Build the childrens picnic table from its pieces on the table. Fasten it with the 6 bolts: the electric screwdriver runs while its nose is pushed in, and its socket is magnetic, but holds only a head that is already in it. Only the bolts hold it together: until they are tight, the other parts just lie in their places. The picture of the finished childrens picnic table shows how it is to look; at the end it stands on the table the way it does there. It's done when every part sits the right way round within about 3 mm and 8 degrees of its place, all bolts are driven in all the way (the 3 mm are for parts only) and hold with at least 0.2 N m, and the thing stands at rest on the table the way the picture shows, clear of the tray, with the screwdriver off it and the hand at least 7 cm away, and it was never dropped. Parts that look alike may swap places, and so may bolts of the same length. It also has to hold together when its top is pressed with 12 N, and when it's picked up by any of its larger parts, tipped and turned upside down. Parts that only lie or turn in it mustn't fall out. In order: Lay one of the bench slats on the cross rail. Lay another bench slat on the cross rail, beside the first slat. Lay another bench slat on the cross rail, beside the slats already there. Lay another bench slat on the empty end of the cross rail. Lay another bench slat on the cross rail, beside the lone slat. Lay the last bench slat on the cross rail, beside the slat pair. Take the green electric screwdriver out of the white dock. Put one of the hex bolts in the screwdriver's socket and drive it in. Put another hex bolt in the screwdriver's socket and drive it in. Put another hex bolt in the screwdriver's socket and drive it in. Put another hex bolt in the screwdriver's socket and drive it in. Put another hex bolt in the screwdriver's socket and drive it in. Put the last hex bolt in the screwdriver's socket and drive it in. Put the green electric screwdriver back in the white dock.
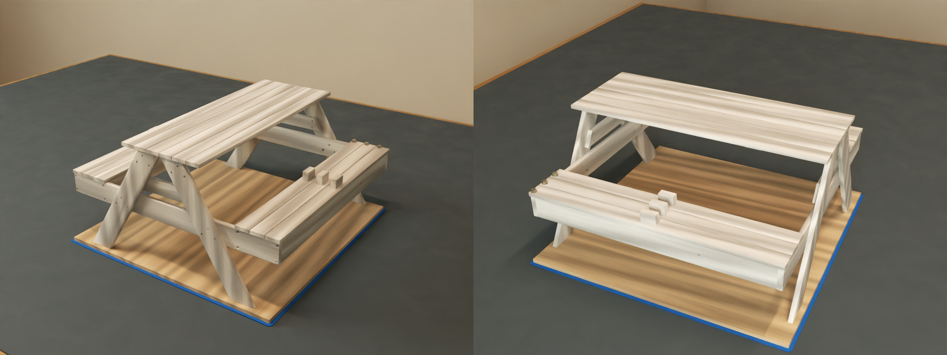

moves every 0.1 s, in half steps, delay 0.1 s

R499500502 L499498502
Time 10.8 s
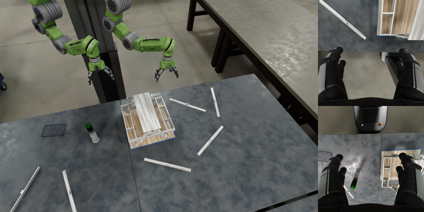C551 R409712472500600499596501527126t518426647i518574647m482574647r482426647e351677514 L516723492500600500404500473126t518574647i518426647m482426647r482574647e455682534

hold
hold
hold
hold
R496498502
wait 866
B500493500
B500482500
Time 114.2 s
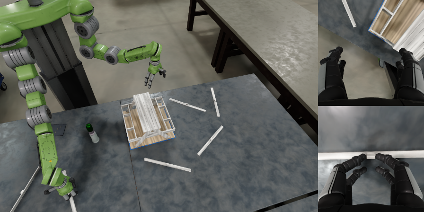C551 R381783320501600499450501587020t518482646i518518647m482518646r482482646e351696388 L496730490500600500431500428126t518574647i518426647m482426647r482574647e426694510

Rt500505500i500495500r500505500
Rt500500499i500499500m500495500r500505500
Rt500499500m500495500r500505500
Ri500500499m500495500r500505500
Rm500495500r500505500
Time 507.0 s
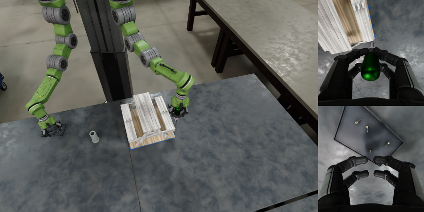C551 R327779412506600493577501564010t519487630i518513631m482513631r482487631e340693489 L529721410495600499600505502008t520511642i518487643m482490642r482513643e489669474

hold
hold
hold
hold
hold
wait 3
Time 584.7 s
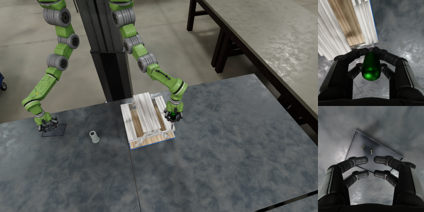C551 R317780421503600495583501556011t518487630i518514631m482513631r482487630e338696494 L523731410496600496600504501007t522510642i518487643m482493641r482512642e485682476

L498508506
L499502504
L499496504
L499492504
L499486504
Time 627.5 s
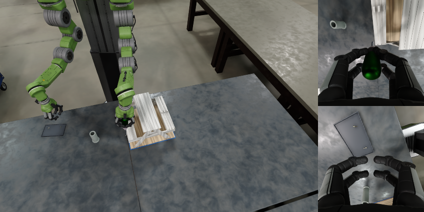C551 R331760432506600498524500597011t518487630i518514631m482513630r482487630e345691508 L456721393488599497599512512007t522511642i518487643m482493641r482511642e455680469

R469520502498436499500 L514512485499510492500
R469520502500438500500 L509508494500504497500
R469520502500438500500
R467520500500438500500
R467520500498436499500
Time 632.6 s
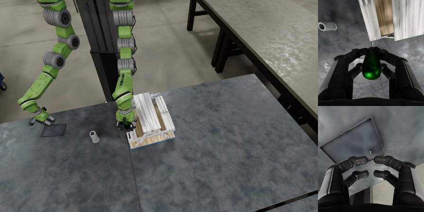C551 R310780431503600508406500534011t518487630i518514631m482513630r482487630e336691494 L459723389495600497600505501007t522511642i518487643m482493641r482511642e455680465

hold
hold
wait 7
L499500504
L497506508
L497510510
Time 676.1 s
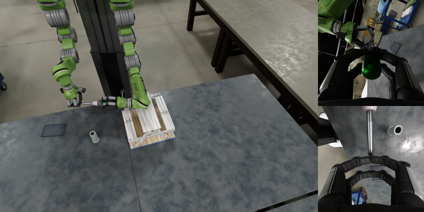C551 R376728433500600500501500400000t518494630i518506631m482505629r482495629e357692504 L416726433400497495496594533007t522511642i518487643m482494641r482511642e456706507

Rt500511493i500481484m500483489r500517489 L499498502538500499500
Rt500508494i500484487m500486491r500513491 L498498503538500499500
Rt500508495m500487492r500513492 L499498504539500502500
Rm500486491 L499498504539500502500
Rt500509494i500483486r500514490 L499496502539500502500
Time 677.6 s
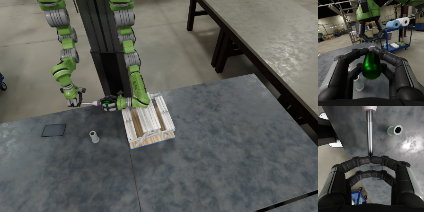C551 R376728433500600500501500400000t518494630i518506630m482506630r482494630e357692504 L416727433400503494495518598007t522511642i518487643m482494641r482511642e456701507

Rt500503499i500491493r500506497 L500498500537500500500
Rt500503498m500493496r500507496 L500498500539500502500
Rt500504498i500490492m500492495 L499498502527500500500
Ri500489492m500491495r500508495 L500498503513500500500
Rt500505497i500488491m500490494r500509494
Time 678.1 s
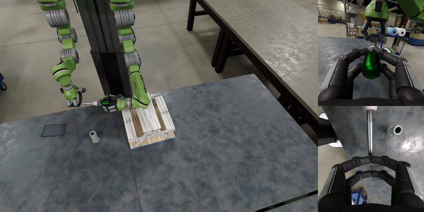C551 R376728433500600500501500400000t518494630i518506630m482506630r482494630e357692504 L416727432400505496496489599007t522511642i518487643m482494641r482511642e457699505

Rr500510494 L500498503500498500500
Rt500506497i500487490m500489493r500511493
Rm500488493
Rt500507496i500485488m500487492r500512492
Rr500513492
Rt500508495i500484487m500487491r500513491
Ri500483487m500486491r500514491
Rt500509495i500483486m500485490r500515490
Rt500509494i500482485m500485489
Rt500510494i500481485m500484489r500516489
Ri500481484m500483488r500517489
Rt500511493i500480483r500517488
Ri500479482m500482487r500518487
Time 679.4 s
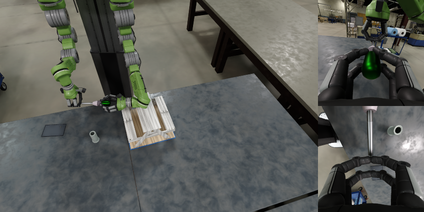C551 R376728433500600500501500400000t518494630i518506630m482505629r482495629e357692504 L416727433400505496495488599007t522511642i518487643m482494641r482511642e457699505

hold
Rt500512492i500478481m500481486r500519486
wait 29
Rt500508495i500483487m500486491r500514491
Rt500502499i500495497m500495498r500505498
Rt500499500i500501500m500501500r500499500
Rt500498500
Rt500497500i500502500m500501499r500498499
Rt500497500i500503500m500502499r500498499
Rt500497500i500504500m500503500r500497500
Rm500502500r500498500
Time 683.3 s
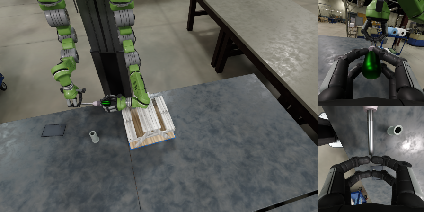C551 R376728433500600500501500400001t518491630i518508631m482507630r482492629e357692504 L416727433400505495495488599007t522511642i518487643m482494641r482511642e457699505

Rm500503501r500498501
Rt500499500r500498501
Rt500497500i500503500m500504500r500496501
Rt500496500i500503500m500504500
Rr500497500
Rr500498500
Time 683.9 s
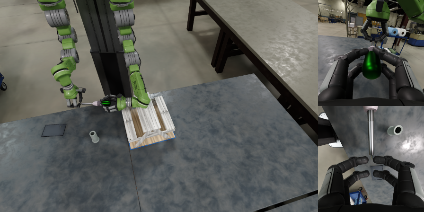C551 R376728433500600500501500400010t518487630i518513631m482512630r482488630e357692504 L416727433400505495495488599007t522511642i518487643m482494641r482511642e457699505

hold
R498500503 L503496502
R494500501 L509496502
R492498501 L517496500e508490489
R490498503e497488500 L523498502
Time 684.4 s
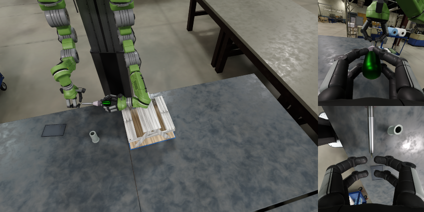C551 R375729433500600500501500400013t518485630i518514631m482514630r482486631e357692504 L418727432400505495495488599007t522511642i518487643m482494641r482511642e457698505

R488498503 L529498502
R486502502500498500500t500501500i500499500m500499500r500501500 L532498501497502498500
R476516499502486501500 L529496492487502490500
R463530492500472503500 L527490480475502484500
R448548489499458502500 L525490474467504478500
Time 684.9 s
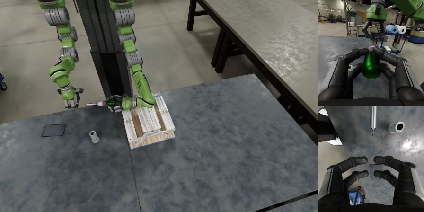C551 R371731433500600501507501400011t518486630i518514631m482513630r482486630e356691505 L425727431400508496495494600007t522511642i518487643m482494641r482511642e460696502

R437560488499448502500e484518505 L527490470465504474500
R431566486499442502500 L526490469464506471500
R428570483499438502500 L526488472464508471500
R426570482498436503500 L525488474466510469500
R425572484496436502500 L525488474467512468500
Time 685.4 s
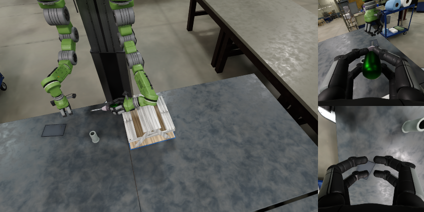C551 R355747428498600500553501415011t518486630i518513631m482513630r482487630e352695505 L432726423405531495504525597007t522511642i518487643m482494641r482511642e462694498

R426572482496438502500 L525488474470512467500
R426574482496438502500 L524488475471514466500
R429572484496438502500 L522490477474516465500
R431570488496440502500 L522488474474516465500
R438564489496444502500 L522490474475518466500
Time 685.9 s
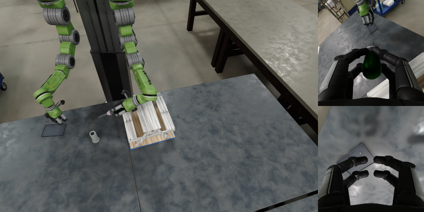C551 R336766423498600497590500455011t518486630i518513631m482513630r482487630e347700502 L439724416418557496526545585007t522511642i518487643m482494641r482511642e463691493

R452556491496454502500 L522490477475520466500
R469550494496470502500 L522488477478522466500e496494472
R484540501497486500500e495508494 L522490477479522464500
R493524502 L522490477481524466500
L522486477481524466500
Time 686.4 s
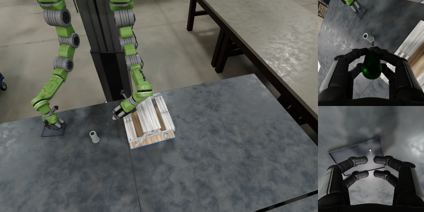C551 R327779421499600495598500483011t518486630i518513631m482513630r482487630e344704499 L445723409438578496556548568007t522511642i518487643m482494641r482511642e463689486

R499502504499500502500 L524490475484526465500
L524490475484528465500
R500498503 L522488474485530466500
L522490474487530468500
L523490472488532469500
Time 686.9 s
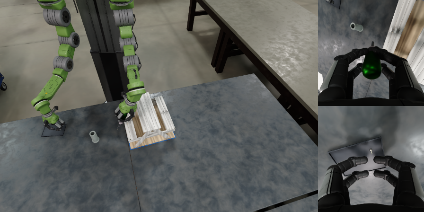C551 R327780421498600494598501483011t518486630i518513631m482513630r482487630e344703499 L452721402463593496583535544007t522511642i518487643m482494641r482511642e460685479

L523492472491534468500
L524490471493534470500
L523492472493534472500
L525494474494536475500
L524498475495532476500
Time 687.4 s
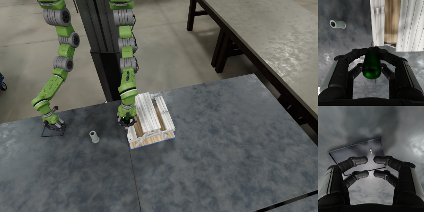C551 R327780421498600494598501483011t518486630i518513631m482513630r482487630e344703499 L458721394487599497598514515007t522511642i518487643m482494641r482511642e457682470

L522506481496522485500
L515514486499510492500
L509510494
hold
hold
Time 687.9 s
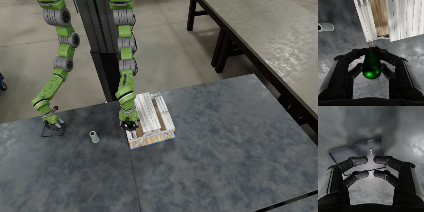C551 R327780421498600494598501483011t518486630i518513631m482513630r482487630e344703499 L463723390496600498600504501007t522511642i518487643m482494641r482511642e457682465

hold
hold
hold
hold
hold
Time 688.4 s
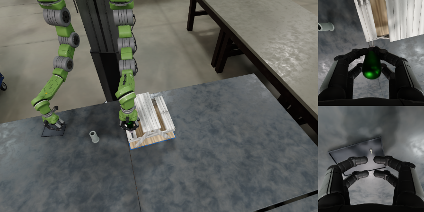C551 R327780421498600494598501483011t518486630i518513631m482513630r482487630e344703499 L462723390496600497600504501007t522511642i518487643m482494641r482511642e457682466

hold
hold
hold
hold
hold
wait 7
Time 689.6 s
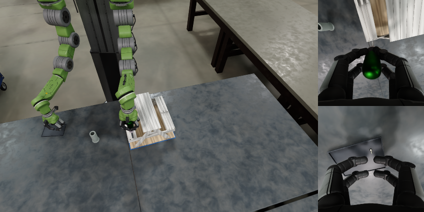C551 R327780421498600494598501483011t518486630i518513631m482513630r482487630e344703499 L462723390496600497600504501007t522511642i518487643m482494641r482511642e457682466

hold
hold
hold
hold
hold
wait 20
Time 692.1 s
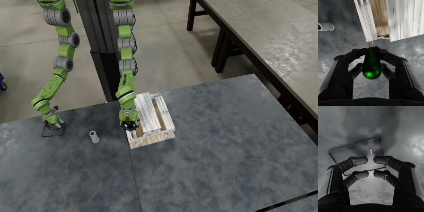C551 R327780421498600494598501483011t518486630i518513631m482513630r482487630e344703499 L462723390496600497600504501007t522511642i518487643m482494641r482511642e457682466

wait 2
L501498506
L500504510
L499508512
L500510510
L500506507
hold
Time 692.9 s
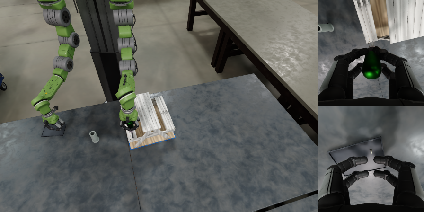C551 R327780421498600494598501483011t518486630i518513631m482513630r482487630e344703499 L462725391496600497600504501007t522511642i518487643m482494641r482511642e456684467

hold
hold
hold
hold
hold
hold
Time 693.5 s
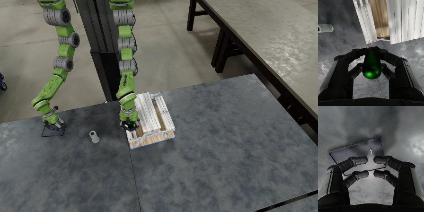C551 R327780421498600494598501483011t518486630i518513631m482513630r482487630e344703499 L462726391496600497600504501007t522511642i518487643m482494641r482511642e456685467

hold
hold
hold
hold
hold
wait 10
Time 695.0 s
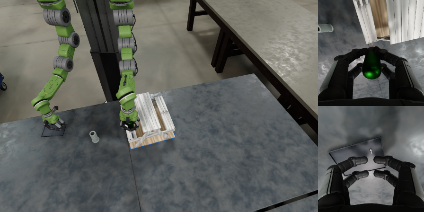C551 R327780421498600494598501483011t518486630i518513631m482513630r482487630e344703499 L462726391496600497600504501007t522511642i518487643m482494641r482511642e456685467

hold
L500498503
hold
L500498503
L500498503
L500500503
L500500503
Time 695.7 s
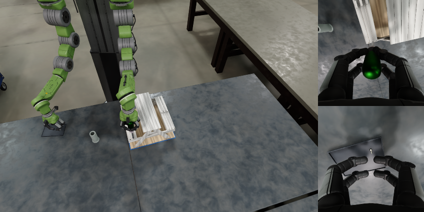C551 R327780421498600494598501483011t518486630i518513631m482513630r482487630e344703499 L463726391496600497600504501007t522511642i518487643m482494641r482511642e457685467

L499500502
L499500502
L498500503
hold
L500500503
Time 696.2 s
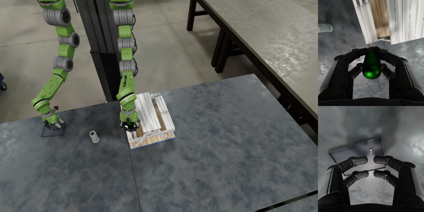C551 R327780421498600494598501483011t518486630i518513631m482513630r482487630e344703499 L463727391496600497600504501007t522511642i518487643m482494641r482511642e456685467

L500500503
L499500504
L499500504
L500500503
L500500503
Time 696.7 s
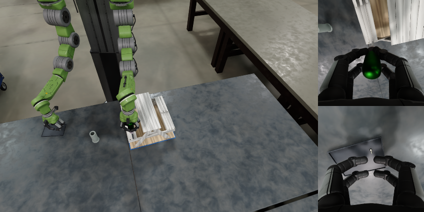C551 R327780421498600494598501483011t518486630i518513631m482513630r482487630e344703499 L462728391496600497600504501007t522511642i518487643m482494641r482511642e456686468

L499502504
L500496503
L500496503
hold
hold
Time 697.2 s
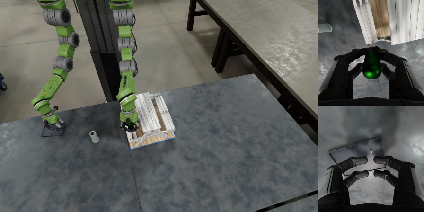C551 R327780421498600494598501483011t518486630i518513631m482513630r482487630e344703499 L462728391496600497600504501007t522511642i518487643m482494641r482511642e456686467

hold
hold
hold
hold
hold
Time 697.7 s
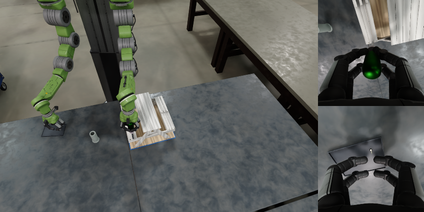C551 R327780421498600494598501483011t518486630i518513631m482513630r482487630e344703499 L462728391496600497600504501007t522511642i518487643m482494641r482511642e456686467

hold
hold
hold
hold
hold
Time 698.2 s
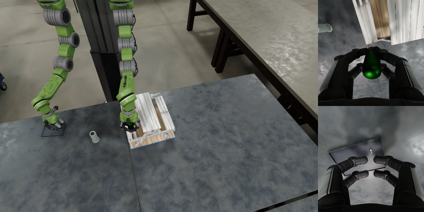C551 R327780421498600494598501483011t518486630i518513631m482513630r482487630e344703499 L462728391496600497600504501007t522511642i518487643m482494641r482511642e456686467

hold
hold
hold
hold
hold
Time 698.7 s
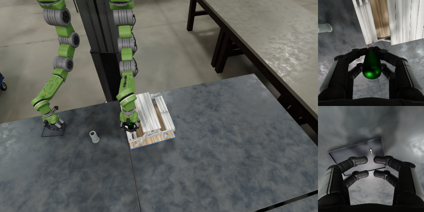C551 R327780421498600494598501483011t518486630i518513631m482513630r482487630e344703499 L462728391496600497600504501007t522511642i518487643m482494641r482511642e456686467

hold
hold
hold
hold
hold
